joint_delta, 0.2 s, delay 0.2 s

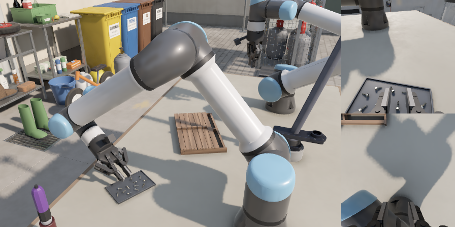R joints -18 -56 131 75 90 -45, 220 -331 1023, -1 0 -100, 45 -89 0, 30. L joints -4 40 84 67 110 -12, 523 399 820, -82 28 -50, 32 95 0, 22. Camera 73 1046 1454, 34 -82 -47, -93 -38 -2

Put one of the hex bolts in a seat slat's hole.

L507524494498511503500
